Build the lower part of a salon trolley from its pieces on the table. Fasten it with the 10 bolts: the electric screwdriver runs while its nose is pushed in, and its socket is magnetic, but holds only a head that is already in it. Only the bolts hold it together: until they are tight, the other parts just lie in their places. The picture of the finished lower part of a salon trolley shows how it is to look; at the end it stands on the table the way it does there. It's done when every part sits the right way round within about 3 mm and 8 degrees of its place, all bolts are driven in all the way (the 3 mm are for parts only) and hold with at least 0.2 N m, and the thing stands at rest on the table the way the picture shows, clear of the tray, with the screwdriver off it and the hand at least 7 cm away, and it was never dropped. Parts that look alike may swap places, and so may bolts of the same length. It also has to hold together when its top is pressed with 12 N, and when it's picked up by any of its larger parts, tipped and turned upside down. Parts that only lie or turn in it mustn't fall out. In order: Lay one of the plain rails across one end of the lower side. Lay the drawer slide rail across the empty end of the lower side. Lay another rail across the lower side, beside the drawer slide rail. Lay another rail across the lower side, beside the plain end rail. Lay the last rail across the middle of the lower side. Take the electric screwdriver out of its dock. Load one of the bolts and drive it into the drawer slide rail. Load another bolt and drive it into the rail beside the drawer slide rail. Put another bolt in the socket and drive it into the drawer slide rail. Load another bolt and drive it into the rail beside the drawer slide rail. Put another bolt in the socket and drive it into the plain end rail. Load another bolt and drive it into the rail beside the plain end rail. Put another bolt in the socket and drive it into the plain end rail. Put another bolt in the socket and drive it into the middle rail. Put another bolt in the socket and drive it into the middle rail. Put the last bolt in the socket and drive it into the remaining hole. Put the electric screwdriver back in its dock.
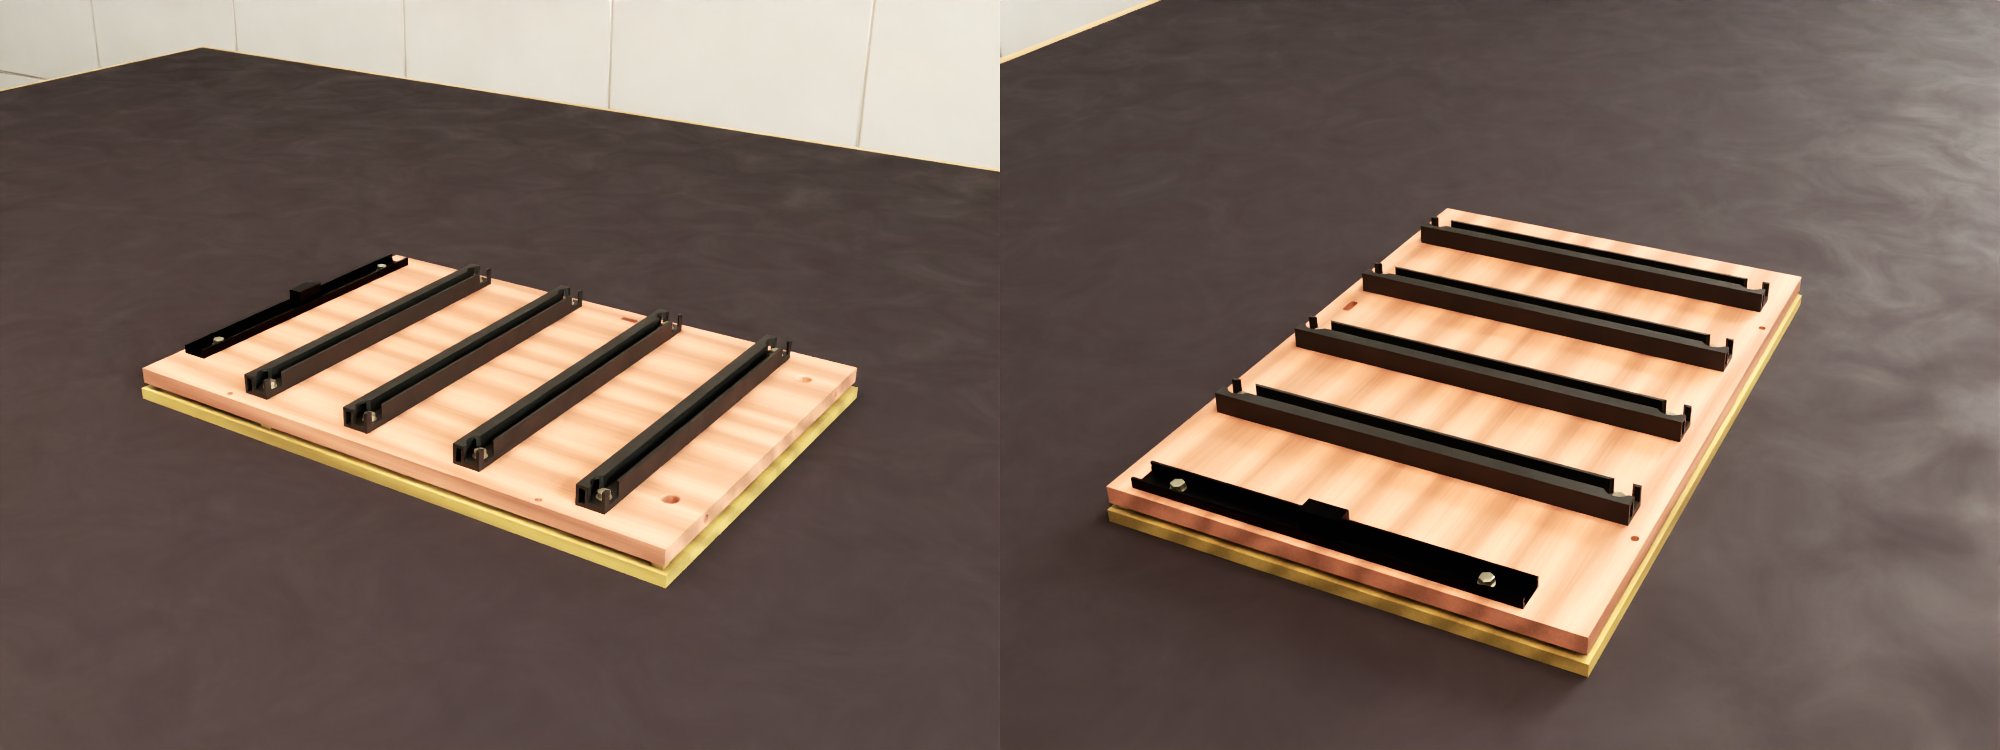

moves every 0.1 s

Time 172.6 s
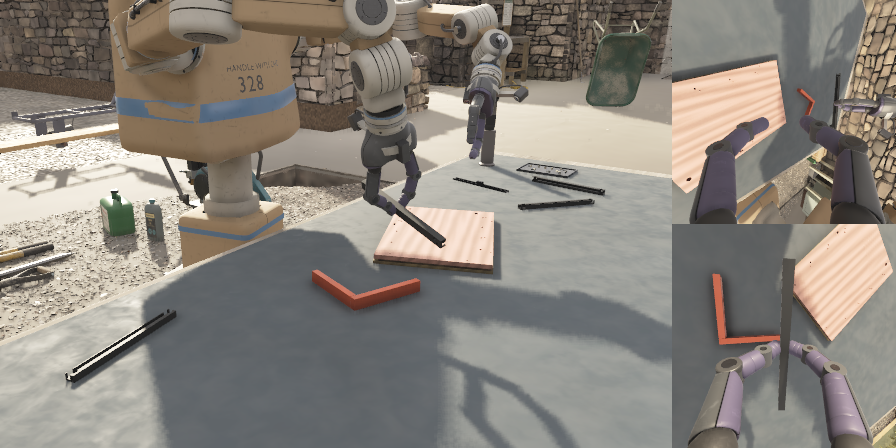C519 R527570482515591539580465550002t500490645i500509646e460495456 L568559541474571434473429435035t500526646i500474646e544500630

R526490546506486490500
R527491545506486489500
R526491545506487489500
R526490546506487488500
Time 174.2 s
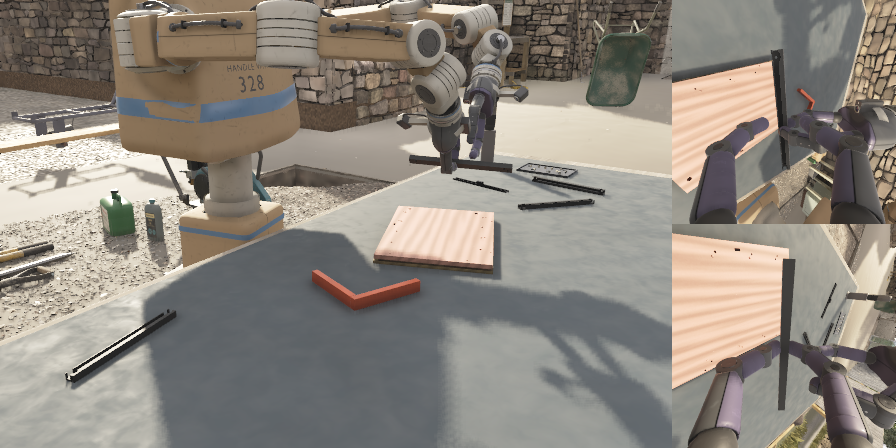C519 R558566536526571565526430566002t500490645i500509646e483506478 L568559542474571434473429435035t500526646i500474646e544500630

hold
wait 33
L497500500
L495502499500500501500
L492506498499500502500
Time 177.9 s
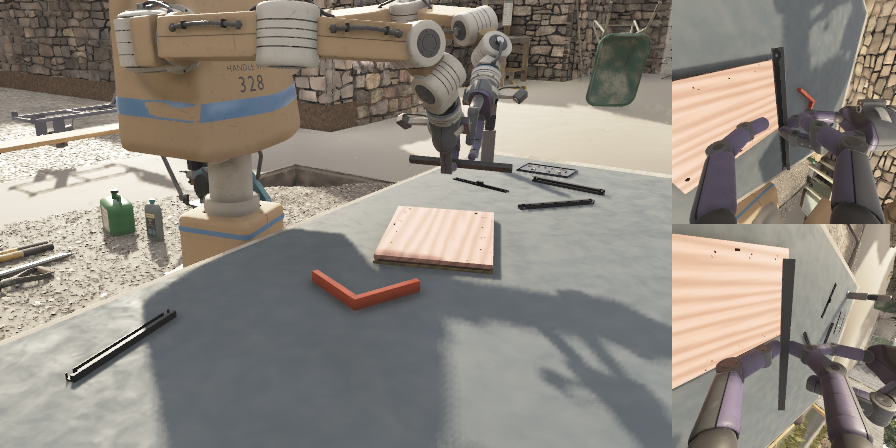C519 R558566536526571565526430566002t500490645i500509646e483506478 L567560541473570434474429435035t500526646i500474646e544501630

L490510495499499502500
L491511494499499501500
L492509493499500501500
L495506494
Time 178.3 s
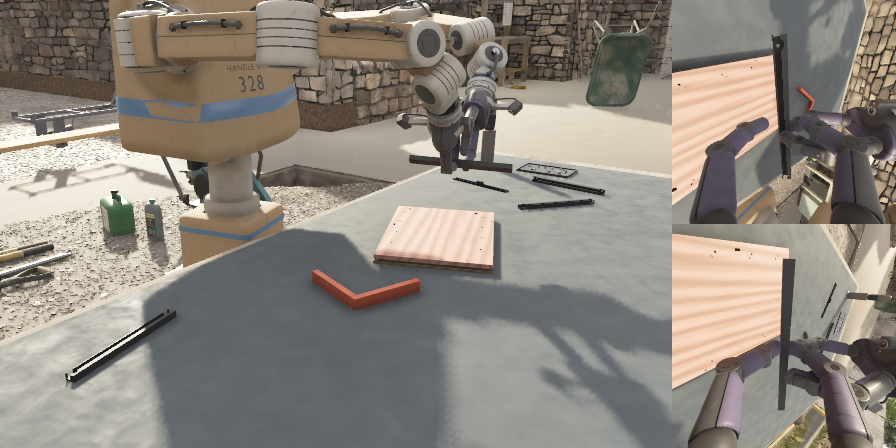C519 R558566536526571565526430566002t500490645i500509646e483506478 L564565538472569433476427435035t500526646i500474646e545504629

L496503497
L497500499
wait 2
Lt500495500i500505500
hold
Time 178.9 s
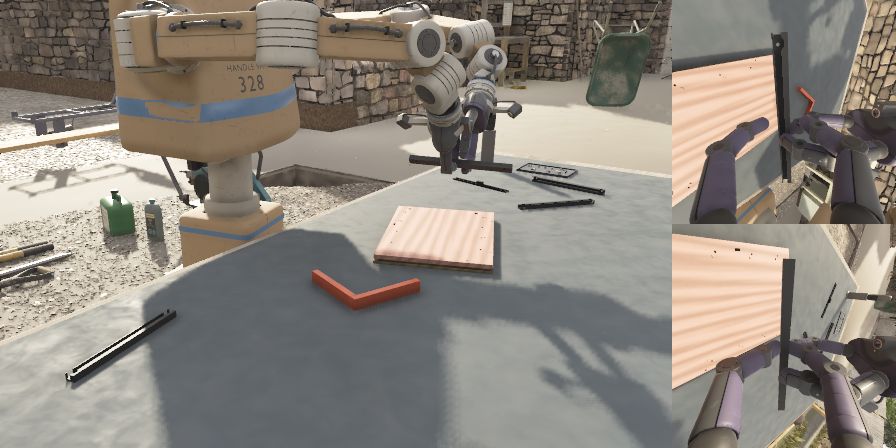C519 R558566536526571565526430566002t500490645i500509646e483506478 L564566537472569433476427436034t500525646i500475646e544505628

Lt500495500
Lt500495500i500505500
Lt500495500i500505500
Lt500495500
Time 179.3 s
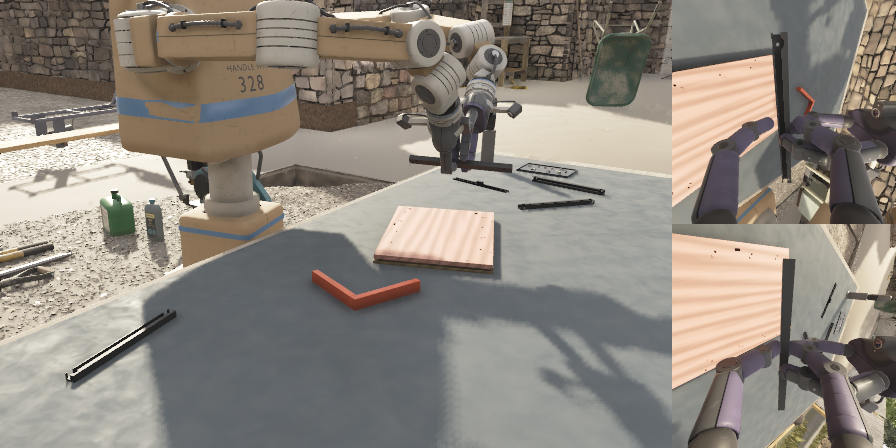C519 R558566536526571565526430566002t500490645i500509646e483506478 L564566537472569433476427436021t500518646i500481646e544505628

Lt500495500i500505500
Lt500495500i500505500
Lt500495500i500505500
Lt500499500i500501500
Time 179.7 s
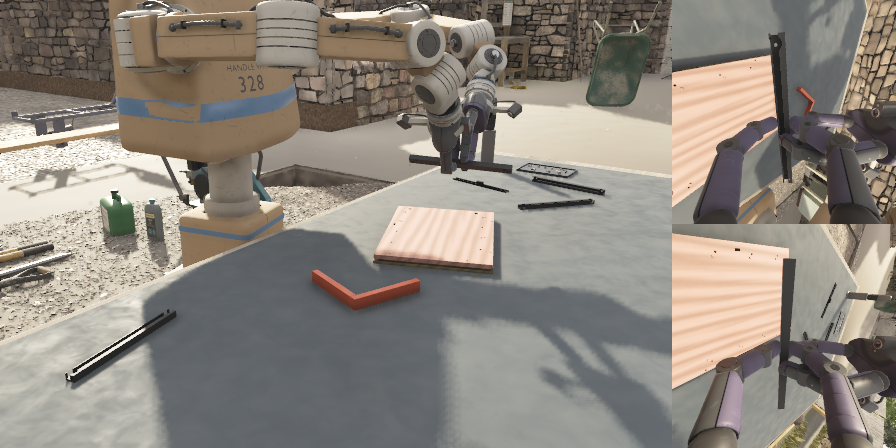C519 R558566536526571565526430566002t500490645i500509646e483506478 L564566537472569433476427436012t500514647i500485647e544505628

Lt500488494i500518492
Lt500476486i500534479
Lt500468480i500544468
L498499501t500470481
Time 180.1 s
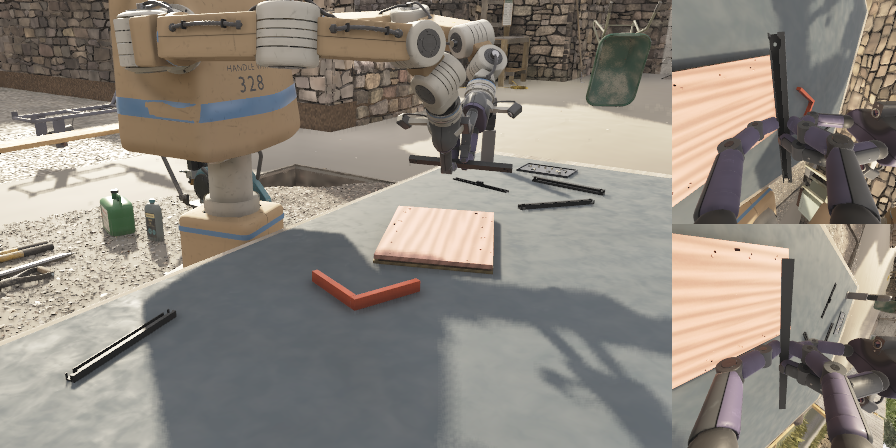C519 R558566536526571565526430566002t500490645i500509646e483506478 L564566537472569433476427436008t500511645i500487646e544505628

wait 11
Rt500528483
hold
hold
hold
hold
hold
hold
Rt500521489i500466478 Lt500471482
Rt500506497i500489495
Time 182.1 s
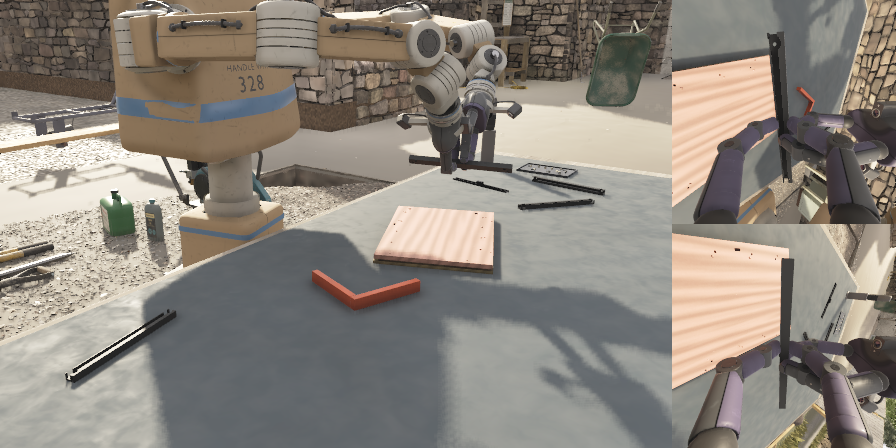C519 R558566536526571565526430566002t500490645i500509646e483506478 L564566537472569433476427436007t500511645i500487646e544505628

Rt500499500i500501500
Rt500497500i500503500
Rt500495500i500505500
Rt500485500i500514499
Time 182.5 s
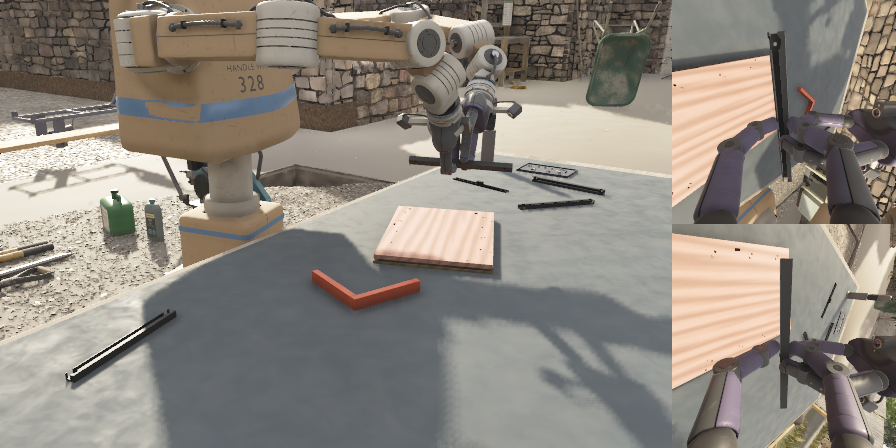C519 R558566536526571565526430566010t500487645i500513646e483506478 L564566537472569433476427435007t500511645i500487646e544505628

Rt500487501i500514500
Rt500492500i500509500
Rt500498500
hold
R498498500t500497500i500503500
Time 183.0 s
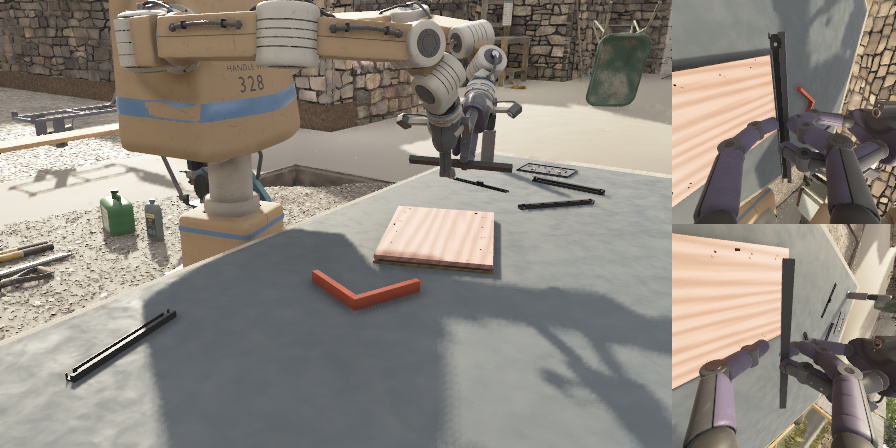C519 R558566536526571565526430566034t500474646i500525646e483506478 L564566537472569433476427436007t500511645i500487646e544505628

R497494496
R496489491
R492481484
R489473479
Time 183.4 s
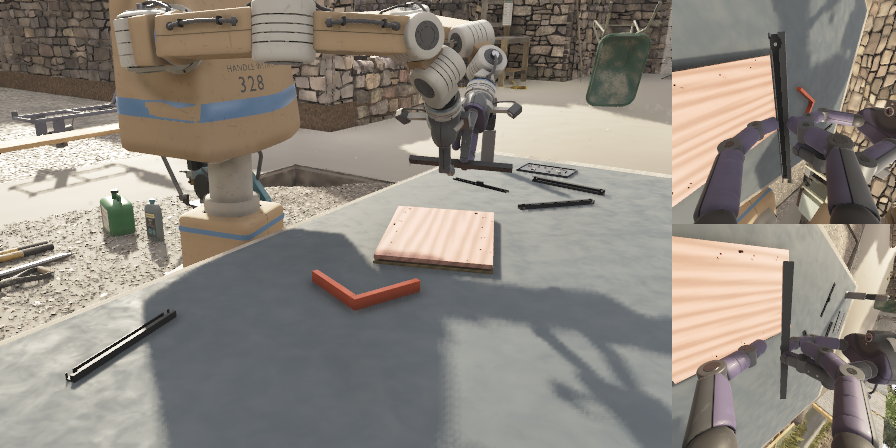C519 R557563533526571565526430566039t500472646i500528646e481503475 L564566537472569433476427436007t500511645i500487646e544505628

R487468475 L498500504502499499500
R487466473e487477489 L498501508505499499500
R488468472 L498504514509499498500
R490471473 L498508520512499496500
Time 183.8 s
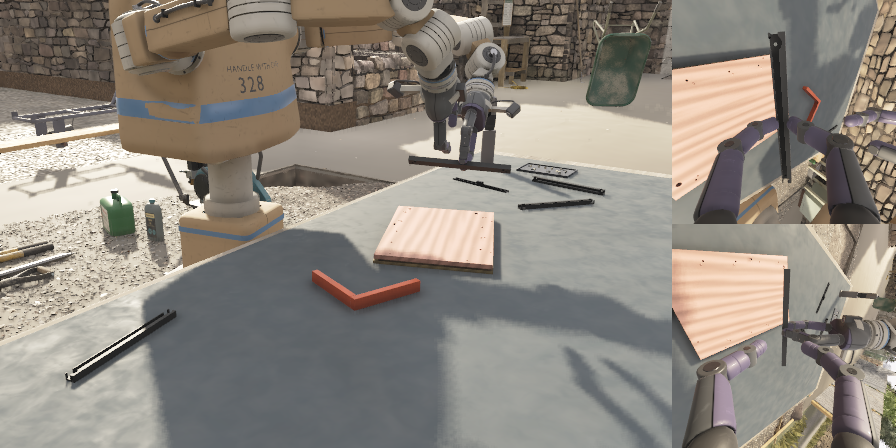C519 R552549520527571565526430566040t500472646i500528646e475495469 L564567540474574438476432430007t500511645i500487646e544504628

R493479481 L498511525515498495500
R495487490 L497512528518497494500
R497494497 L497512529519497494500
L497513527519498494500
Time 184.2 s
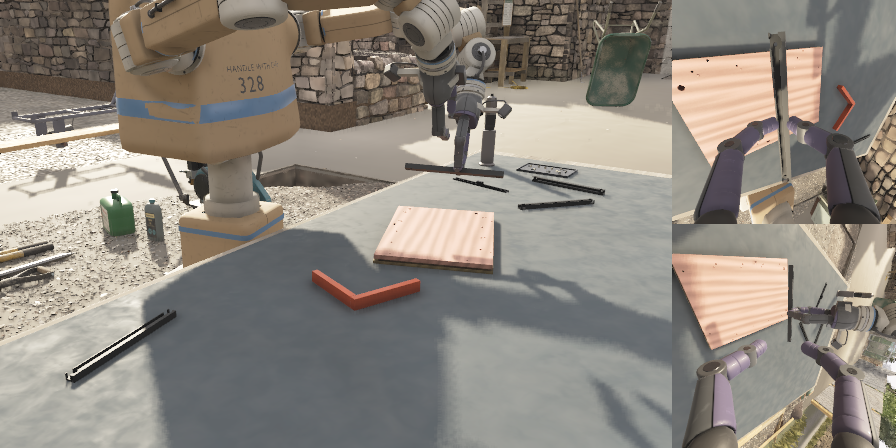C519 R551543514527571565526430566040t500472646i500528646e472491468 L563572550481586453474450417007t500511645i500487646e544498628

L497515525519498494500
L498517524519497493500
L498519523519497493500
L498520521518497493500i500543468
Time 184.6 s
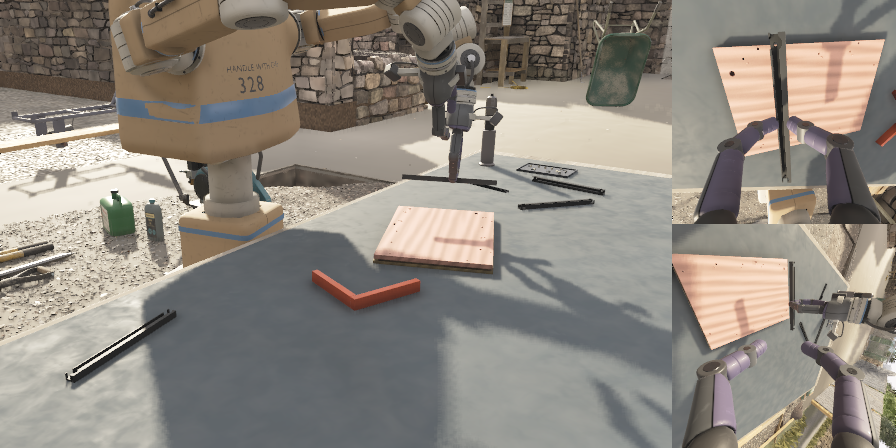C519 R551543514526571565526430566040t500472646i500528646e473491468 L563581562492598481474480406007t500511645i500487646e541495621

L497520518516497494500
L496520515513498495500
L496523512508499497500
L496524509
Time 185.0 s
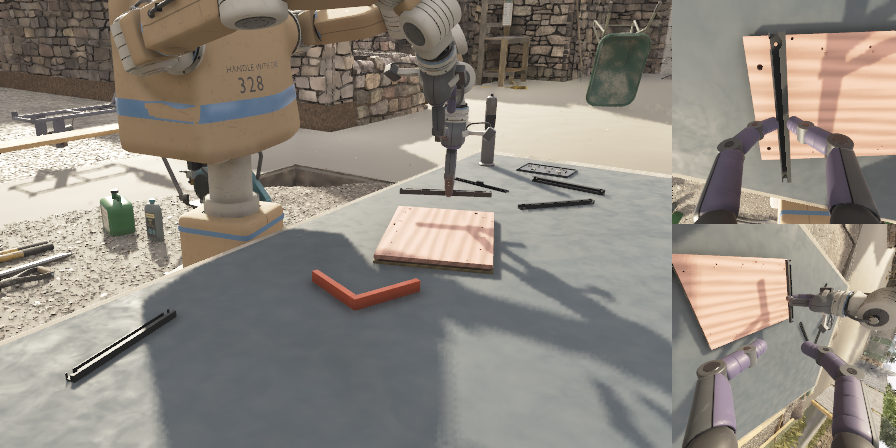C519 R551543514526571565526430566040t500472646i500528646e473491468 L563590569499600499477499403007t500511645i500487646e538499614

L498519505501500499500
L500512502
L500506501
L498503501
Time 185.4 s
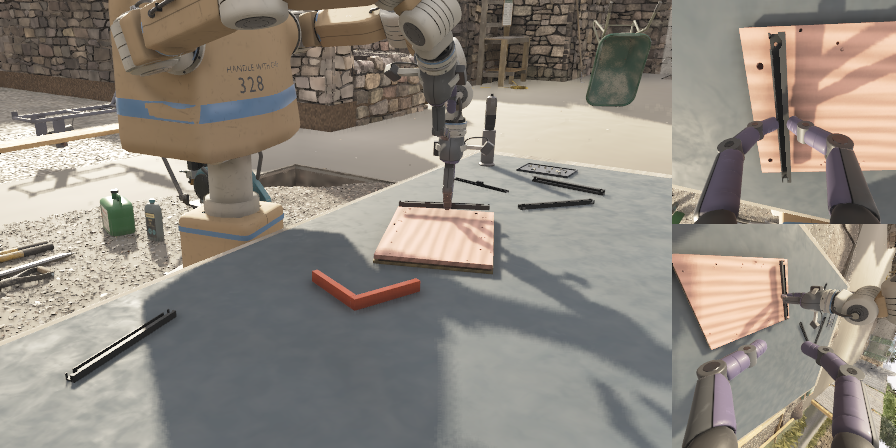C519 R551543514526571565526430566040t500472646i500528646e473491468 L563597570500600500477500403007t500511645i500487646e538503613

hold
hold
hold
hold
hold
hold
hold
hold
Lt500471483
hold
hold
hold
hold
hold
hold
hold
hold
hold
hold
hold
hold
hold
hold
hold
hold
hold
Li500544468
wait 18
Lt500472483
hold
hold
hold
hold
hold
hold
hold
Li500544467
hold
hold
hold
hold
hold
hold
hold
hold
hold
hold
hold
hold
hold
hold
L499499502
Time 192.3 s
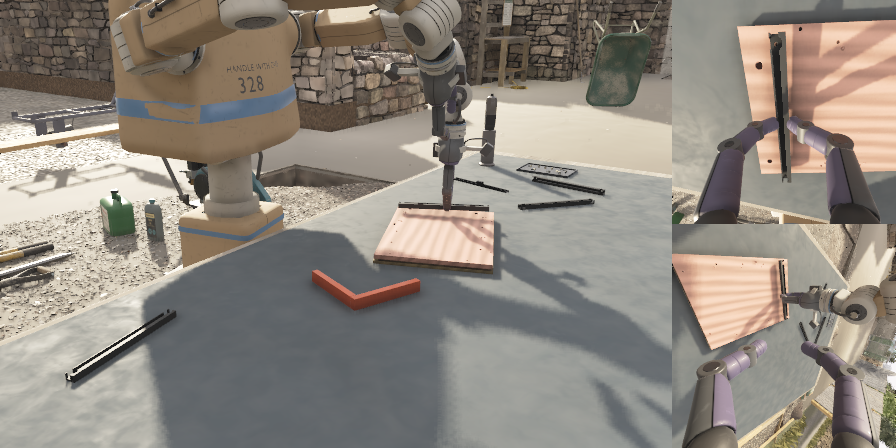C519 R551543514526571565526430566040t500472646i500528646e473491468 L563597570500600500477500403007t500511645i500487646e538503613

L500501502500501501500
L500503502501501501500
L499505501501501501500
L498506501501501501500
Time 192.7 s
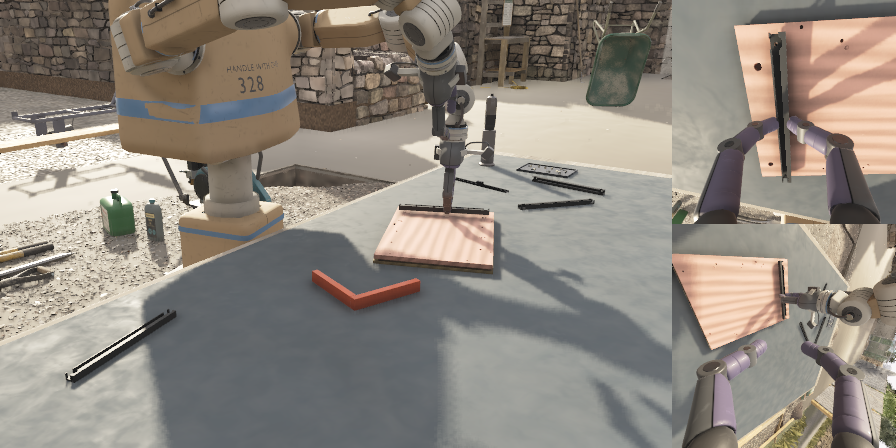C519 R551543514526571565526430566040t500472646i500528646e473491468 L563599570499600501475501403007t500511645i500487646e538504612

L499505501501501501500
L499503501
L499501501
hold
hold
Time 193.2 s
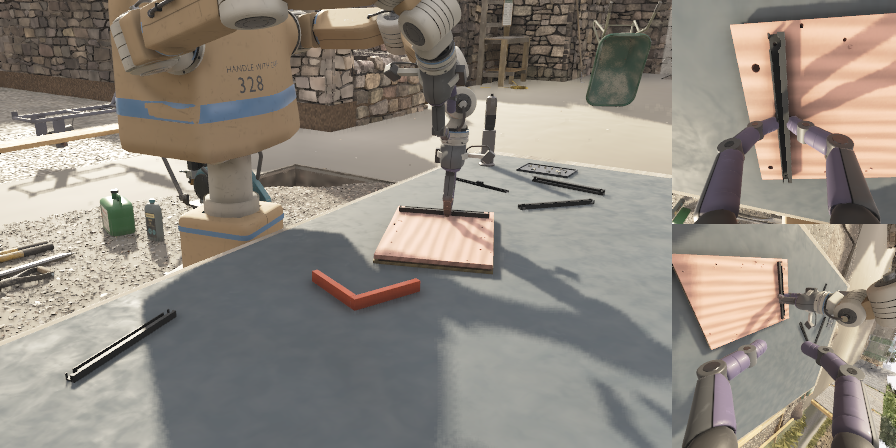C519 R551543514526571565526430566040t500472646i500528646e473491468 L563600570498600502475502403007t500511645i500487646e537506610

hold
hold
hold
hold
hold
hold
hold
hold
hold
hold
hold
hold
hold
hold
hold
hold
hold
hold
hold
hold
hold
hold
hold
Lt500472484
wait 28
Li500544466
hold
hold
hold
L498498502
L499498502500501499500
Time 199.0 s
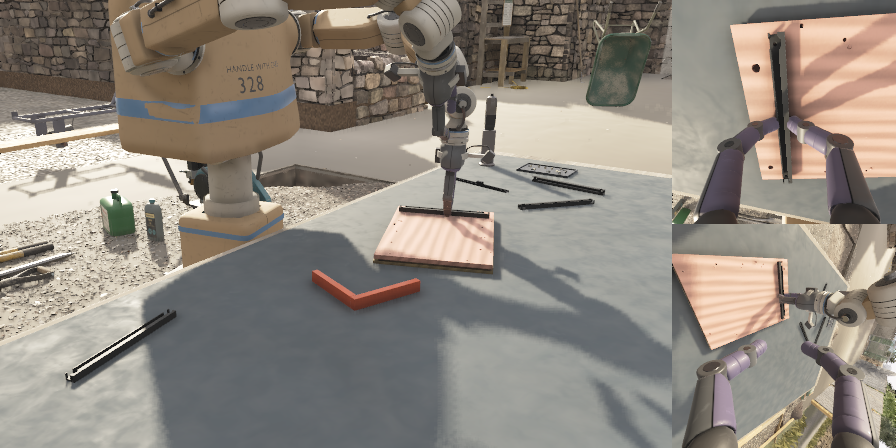C519 R551543514526571565526430566040t500472646i500528646e473491468 L563600570498600502475502403007t500511645i500488645e537506610

L499499502i500544467
L499500502
L499501502
hold
R499499501
hold
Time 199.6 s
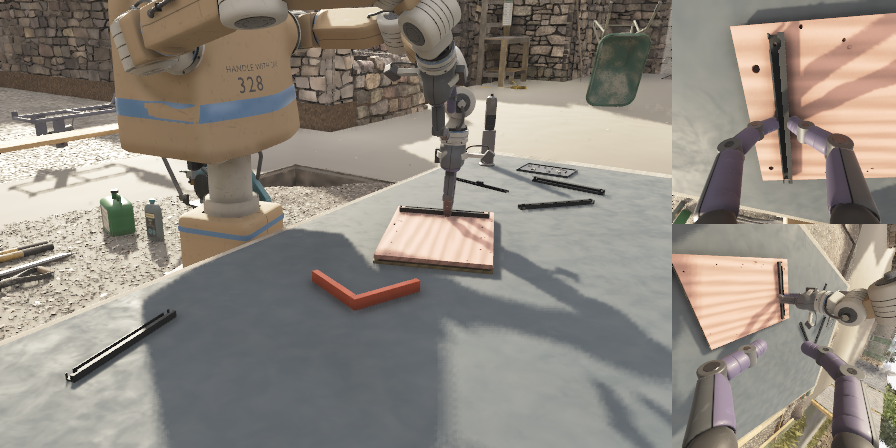C519 R551543514526571565526430566040t500472646i500528646e473491468 L563600570498600502474501403007t500511645i500488645e537506610

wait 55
Lt500475486i500539473
Lt500489496i500518492
Lt500501500i500499500
Lt500503500i500498500
Lt500505500i500497500
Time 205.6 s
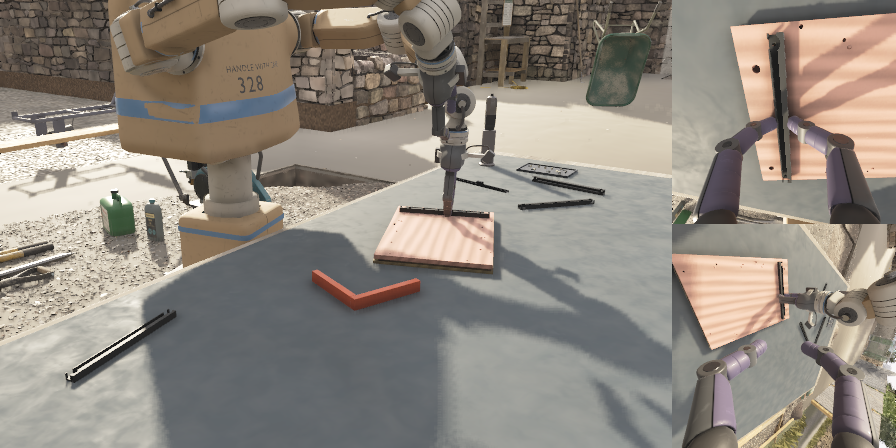C519 R551543514526571565526430566040t500472646i500528646e473491468 L563600570498600502474502403011t500512645i500485646e537506610

hold
Li500498500
Lt500504501
Lt500507501i500495500
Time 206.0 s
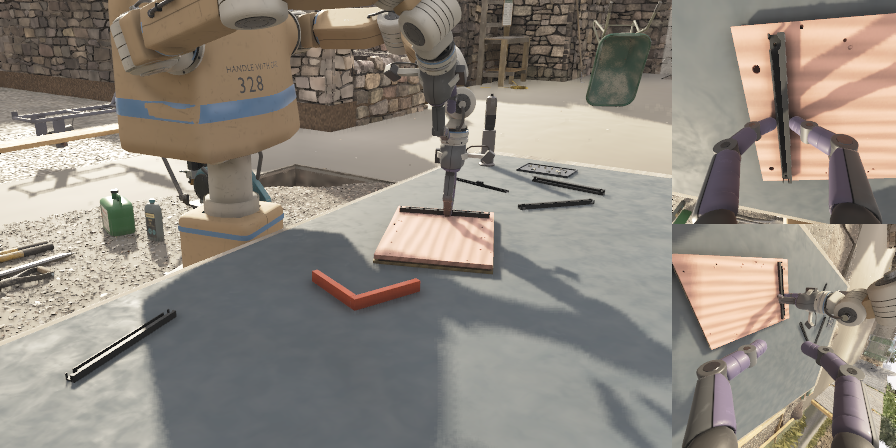C519 R551543514526571565526430566040t500472646i500528646e473491468 L563601570498600502474502403014t500514644i500484645e537506610

L498500502t500511502i500492501
Lt500512502i500491501
L498498502t500513502i500491501
L498496503t500512502i500492501
